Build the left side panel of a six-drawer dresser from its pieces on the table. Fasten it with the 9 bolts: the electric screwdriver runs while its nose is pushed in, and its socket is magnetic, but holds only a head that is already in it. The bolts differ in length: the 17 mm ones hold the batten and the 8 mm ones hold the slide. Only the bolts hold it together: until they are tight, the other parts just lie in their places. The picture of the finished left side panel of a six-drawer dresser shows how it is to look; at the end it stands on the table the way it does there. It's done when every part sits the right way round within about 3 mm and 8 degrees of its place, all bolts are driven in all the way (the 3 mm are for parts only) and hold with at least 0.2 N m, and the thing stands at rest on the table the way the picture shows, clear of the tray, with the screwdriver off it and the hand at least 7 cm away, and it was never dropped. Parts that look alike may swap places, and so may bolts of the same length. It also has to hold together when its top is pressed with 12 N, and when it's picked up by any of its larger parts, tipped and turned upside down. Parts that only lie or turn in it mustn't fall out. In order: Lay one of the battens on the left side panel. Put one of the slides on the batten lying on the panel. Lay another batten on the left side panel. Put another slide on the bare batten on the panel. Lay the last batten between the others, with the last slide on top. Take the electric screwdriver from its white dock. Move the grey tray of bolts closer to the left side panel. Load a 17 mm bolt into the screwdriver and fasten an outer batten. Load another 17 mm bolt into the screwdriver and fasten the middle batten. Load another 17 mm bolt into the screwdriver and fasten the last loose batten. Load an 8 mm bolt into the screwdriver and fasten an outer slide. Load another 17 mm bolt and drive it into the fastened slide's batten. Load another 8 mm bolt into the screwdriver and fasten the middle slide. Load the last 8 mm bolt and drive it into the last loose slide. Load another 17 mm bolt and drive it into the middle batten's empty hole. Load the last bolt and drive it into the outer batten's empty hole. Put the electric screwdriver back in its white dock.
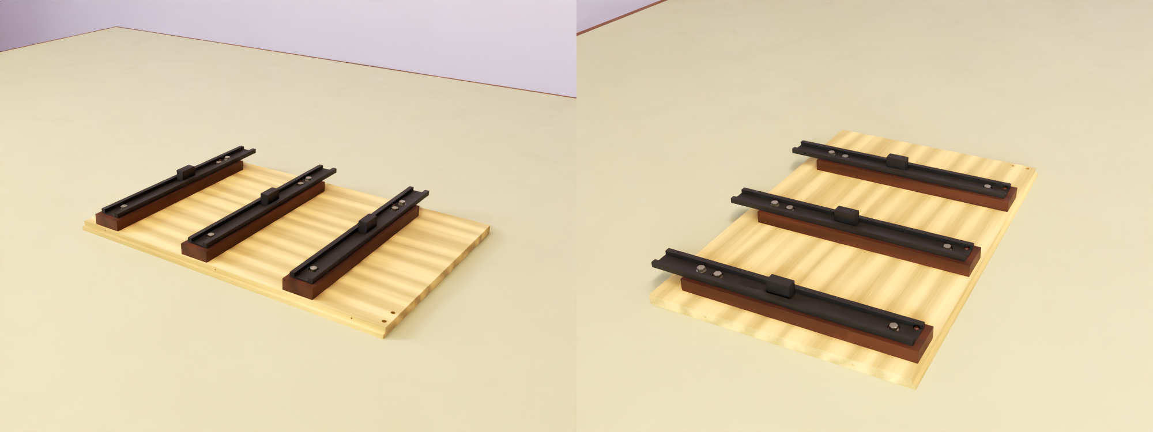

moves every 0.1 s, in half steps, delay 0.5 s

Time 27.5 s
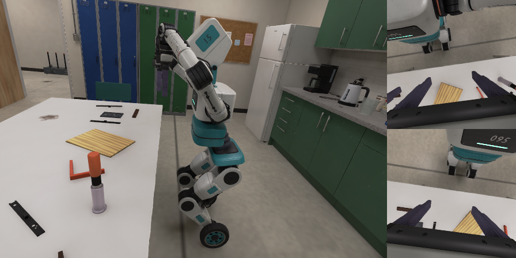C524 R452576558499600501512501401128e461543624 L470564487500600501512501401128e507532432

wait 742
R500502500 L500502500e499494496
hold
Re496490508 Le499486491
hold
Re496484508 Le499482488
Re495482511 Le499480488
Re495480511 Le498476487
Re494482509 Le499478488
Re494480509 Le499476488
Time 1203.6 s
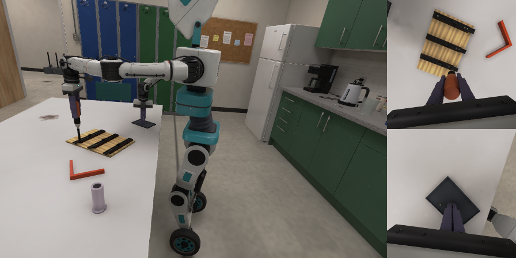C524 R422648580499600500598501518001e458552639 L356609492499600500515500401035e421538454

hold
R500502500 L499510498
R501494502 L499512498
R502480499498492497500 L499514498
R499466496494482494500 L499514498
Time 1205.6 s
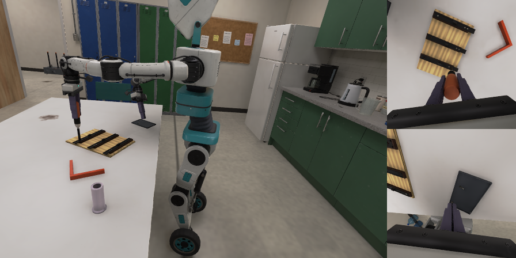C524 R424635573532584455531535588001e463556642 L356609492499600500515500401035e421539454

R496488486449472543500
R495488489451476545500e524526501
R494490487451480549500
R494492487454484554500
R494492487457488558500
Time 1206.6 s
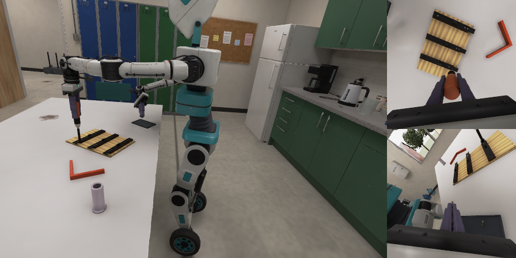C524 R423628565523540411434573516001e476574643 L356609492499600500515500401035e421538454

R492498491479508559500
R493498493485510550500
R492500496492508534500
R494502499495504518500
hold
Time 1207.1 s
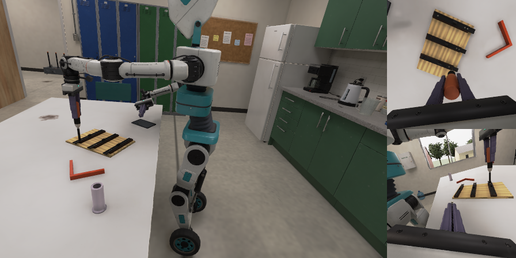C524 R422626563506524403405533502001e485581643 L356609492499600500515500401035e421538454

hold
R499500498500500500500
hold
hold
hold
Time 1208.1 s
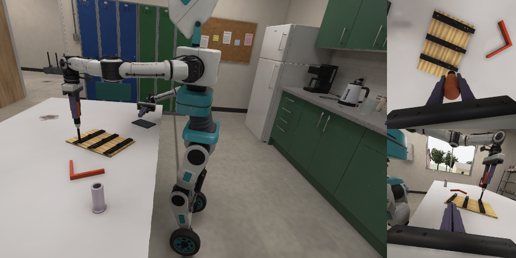C524 R421626562493513401400500507001e493587641 L356609492499600500515500401035e421538454

hold
hold
hold
hold
hold
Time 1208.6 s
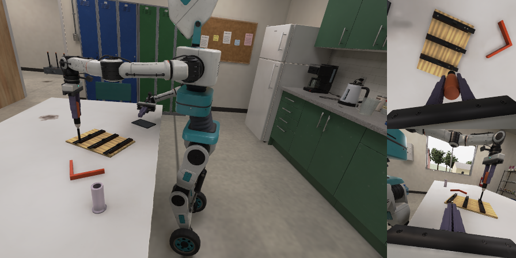C524 R421626562493513401400500507001e493587641 L356609492499600500515500401035e421538454

hold
hold
hold
hold
hold
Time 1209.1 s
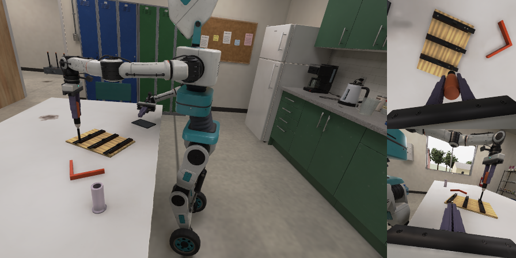C524 R421626562493513401400500507001e493587641 L356609492499600500515500401035e421538454

hold
hold
hold
hold
hold
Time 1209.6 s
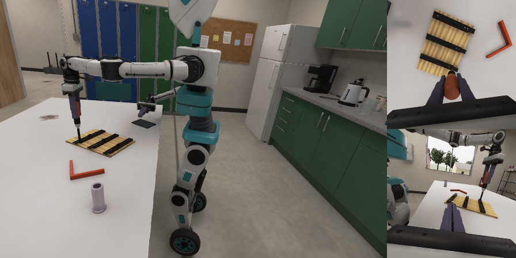C524 R421626562493513401400500507001e493587641 L356609492499600500515500401035e421538454

hold
hold
hold
hold
hold
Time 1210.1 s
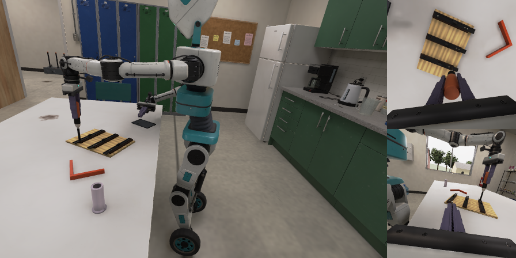C524 R421626562493513401400500507001e493587641 L356609492499600500515500401035e421538454

hold
hold
hold
hold
hold
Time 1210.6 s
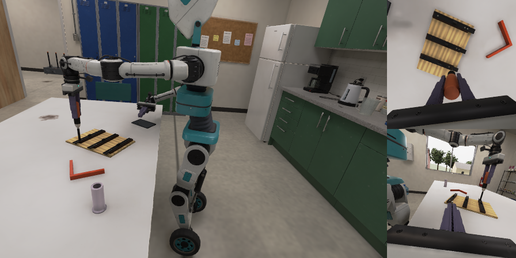C524 R421626562493513401400500507001e493587641 L356609492499600500515500401035e421538454

hold
hold
hold
hold
hold
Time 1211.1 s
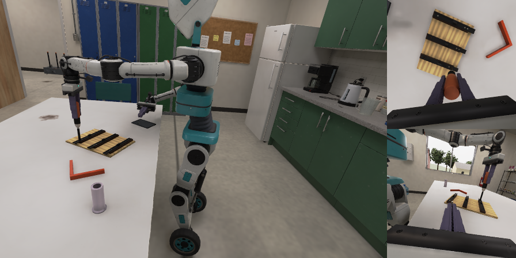C524 R421626562493513401400500507001e493587641 L356609492499600500515500401035e421538454

hold
hold
hold
hold
hold
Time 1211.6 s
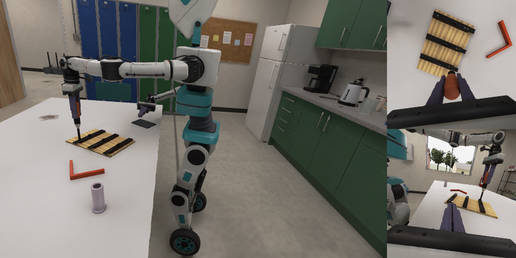C524 R421626562493513401400500507001e493587641 L356609492499600500515500401035e421538454

hold
hold
hold
hold
hold
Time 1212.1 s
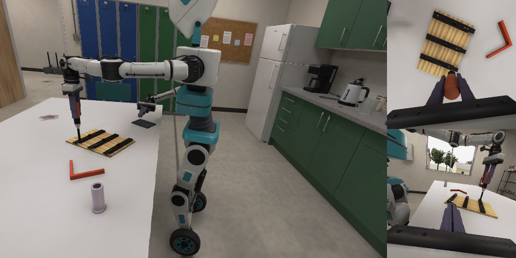C524 R421626562493513401400500507001e493587641 L356609492499600500515500401035e421538454

hold
hold
hold
hold
hold
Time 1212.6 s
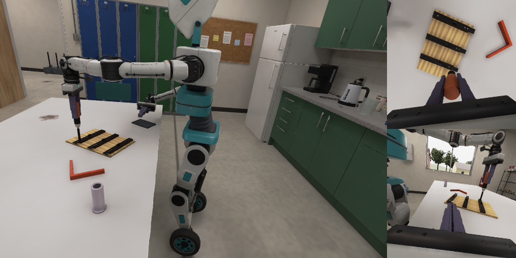C524 R421626562493513401400500507001e493587641 L356609492499600500515500401035e421538454

L499510498
L499504498
L499500498
L499500498
hold
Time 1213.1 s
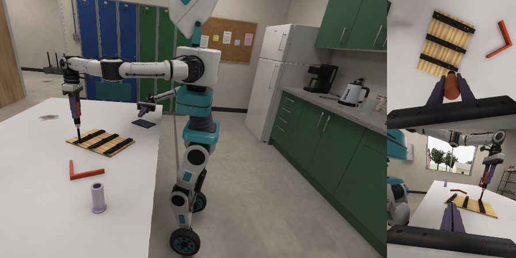C524 R421626562493513401400500507001e493587641 L356609492499600500515500401035e421538454

hold
L500510500
L500516500
L500518500
L500518500
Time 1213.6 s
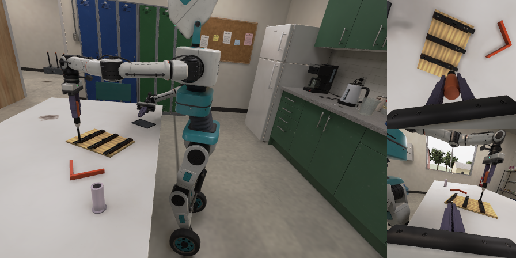C524 R421626562493513401400500507001e493587641 L356608492500600500515500401035e421538453

hold
hold
hold
hold
hold
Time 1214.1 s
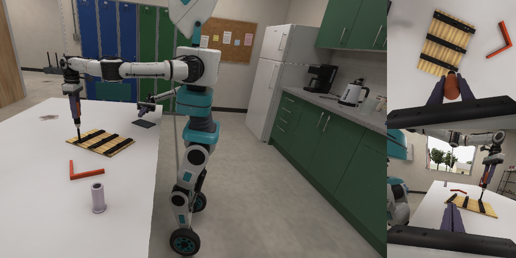C524 R421626562493513401400500507001e493587641 L356609492499600500516500401035e421538454

hold
hold
hold
hold
hold
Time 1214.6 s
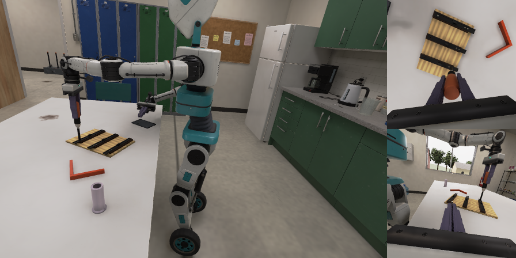C524 R421626562493513401400500507001e493587641 L356609492499600500515500401035e421538454

hold
hold
hold
hold
hold
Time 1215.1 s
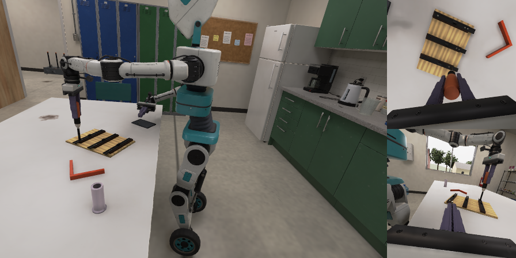C524 R421626562493513401400500507001e493587641 L356609492499600500515500401035e421538454

hold
hold
hold
hold
hold
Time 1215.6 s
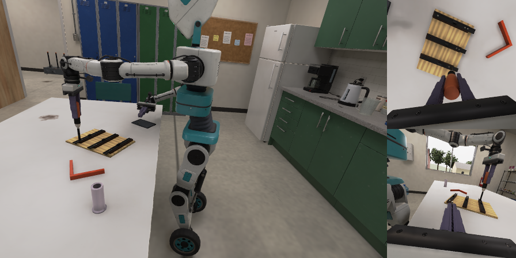C524 R421626562493513401400500507001e493587641 L356609492499600500515500401035e421538454

hold
hold
hold
hold
hold
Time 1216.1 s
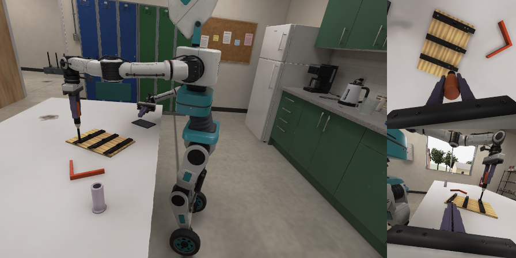C524 R421626562493513401400500507001e493587641 L356609492499600500515500401035e421538454

hold
hold
hold
hold
hold
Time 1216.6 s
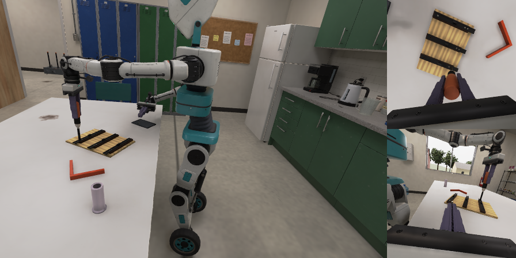C524 R421626562493513401400500507001e493587641 L356609492499600500515500401035e421538454

hold
hold
hold
hold
hold
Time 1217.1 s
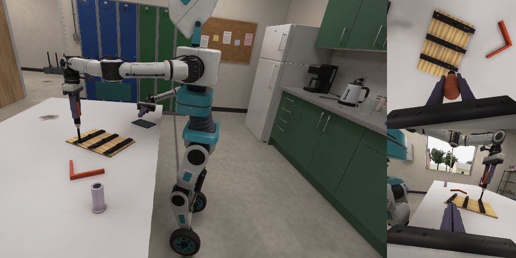C524 R421626562493513401400500507001e493587641 L356609492499600500515500401035e421538454

hold
hold
hold
hold
L499516498
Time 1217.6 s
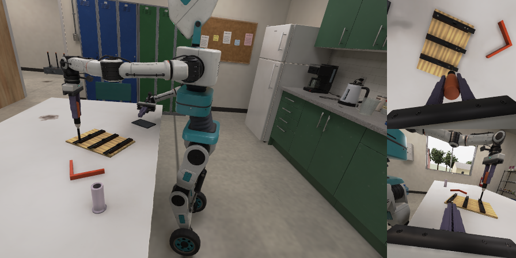C524 R421626562493513401400500507001e493587641 L356609492499600500515500401035e421538454

L499512498500498500500
L499508498500496500500
L499502498500494500500
L499486498500494500500
L500468500
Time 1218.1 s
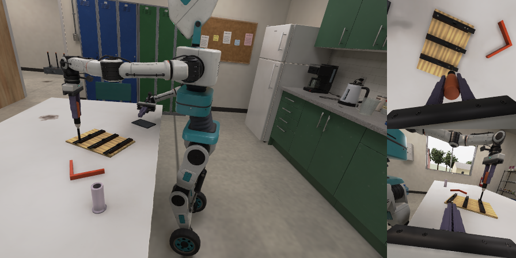C524 R421626562493513401400500507001e493587641 L356609492499600500515500401035e421538454

L508452509
L519442521
L537454541500504500500e502474492
L553466558500508500500
L561474570502508499500
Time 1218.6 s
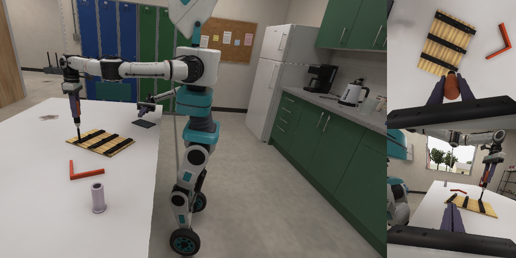C524 R421626562493513401400500507001e493587641 L356607492500600500519500402035e421537453

L561474574502508499500
L561478574502510499500
L561482574500510500500e494490523
Re496498505 L562482572500508500500
L565480572502508499500e493488533
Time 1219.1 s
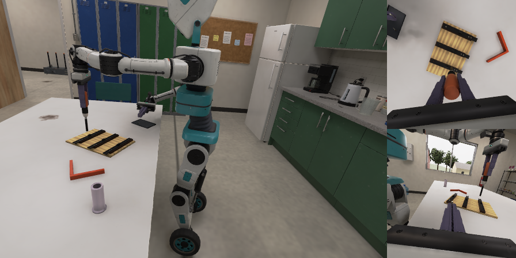C524 R421626562493513401400500507001e493587640 L367595504499600500515500401035e421532452

Re501504504 L568480573501508497500
L569474572500508500500e496484541
L567478568500510500500
L560478568502510499500
L563482569502508499500
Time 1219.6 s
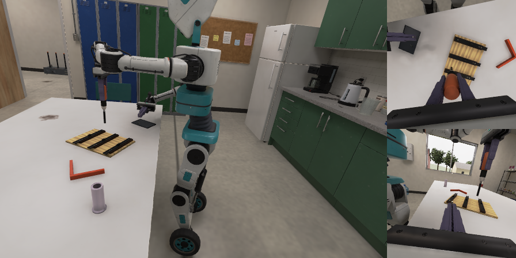C524 R421626562493513401400500507001e493586640 L382591522499600500507500400035e420531457

L567480568500508500500
L564480568500508500500e503484555
L557486561502508499500
L546496551
R500502500 L538504542
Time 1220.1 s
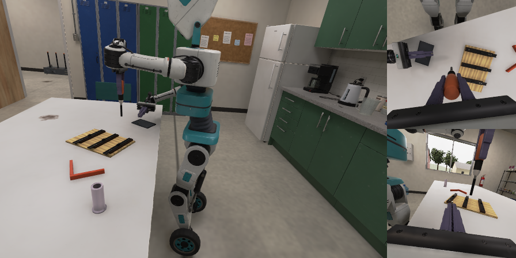C524 R421626562493513401400500507001e493587641 L400585541499600500499500400035e419527468

L527502533500500500500
L518500524
L509498513
hold
hold
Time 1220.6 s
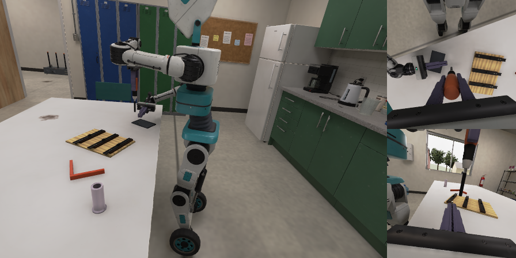C524 R421626562493513401400500507001e492586640 L415582558499600500493500400035e420525483

hold
hold
hold
hold
hold
hold
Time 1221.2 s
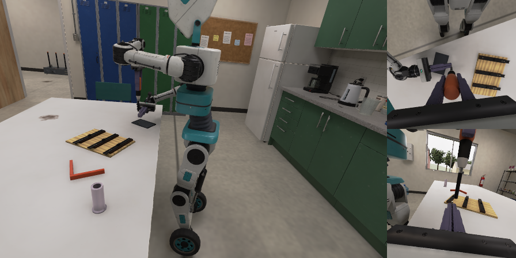C524 R421626562493513401400500507001e492586641 L418583562499600500493500400035e421525488

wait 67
L502500499
L505502497
L508506497
L509510499
L509512499
L504510499
hold
R500498500 L500500500
hold
hold
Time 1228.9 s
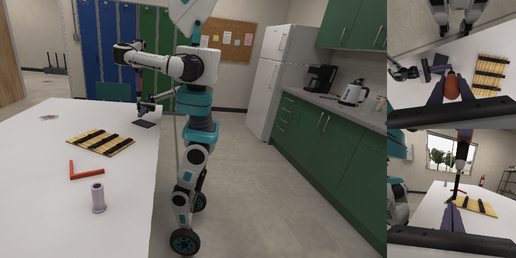C524 R421626562493513401400500507001e492586641 L420585562499600500493500400035e421527488

hold
hold
hold
hold
hold
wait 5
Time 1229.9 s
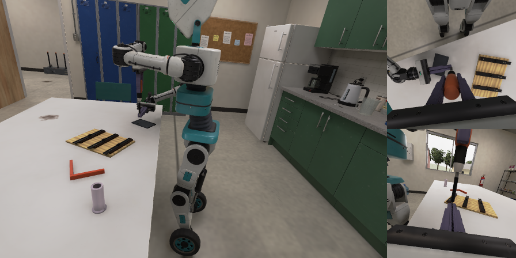C524 R421626562493513401400500507001e492586641 L420586562499600500493500400035e421527487

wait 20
L503500501
hold
L503500501500502500500
L502500499500522500500
L499500498499544498500e501496497
L499500498499554498500
L500498500500554500500
L500498500500554500500
L499500498500550500500
L500500500500512500500
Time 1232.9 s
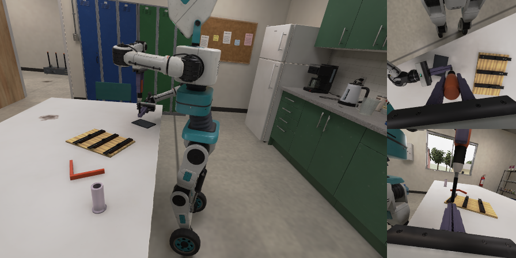C524 R421626562493513401400500507001e492586641 L421586562499600500482500402035e421527487

L503500501500468500500
L503500501500466500500
hold
L500500500
hold
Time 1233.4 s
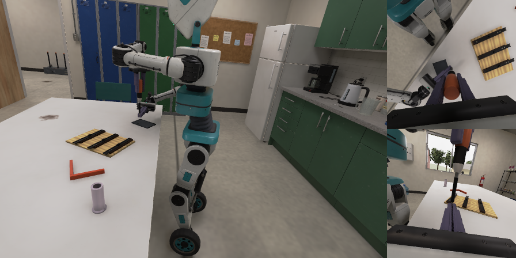C524 R420626562493513401400500507001e493587641 L420586562499600501439500420035e420527487

hold
hold
hold
hold
hold
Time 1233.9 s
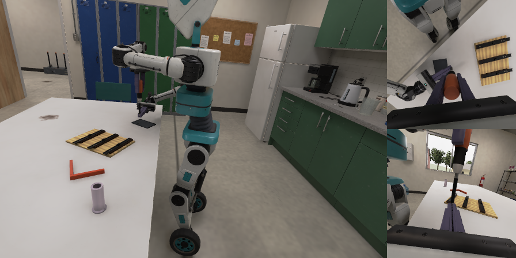C524 R421626562493513401400500507001e493587641 L420586562499600501454500411035e421528487

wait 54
R500502500500500500514
R500502500500500500513
hold
hold
hold
hold
R501498502 L499498498
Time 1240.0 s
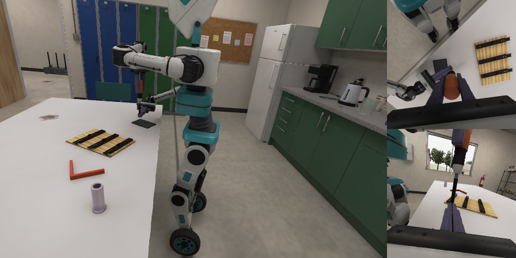C524 R421626562493513401400500507001e493587641 L420587562499600500454500411035e421528487

R501498509 L499498496
R502500518502498499500 L501498490
R503500527506496494500 L495500482
R503502529512492485500 L487502470e495496470
R504504524523484473500 L481506457
R503506515533480463500 L473510448
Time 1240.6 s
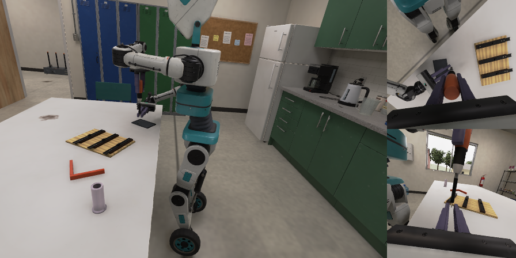C524 R421626562493513401400500507014e493587641 L420586562499600501454500411035e421528487

R502512513543482460500 L464512442
R502514513548486461500 L457510439
R500514514553490465500 L458512441
R498516516558496468500 L461514442
R497518517563504475500 L463514441
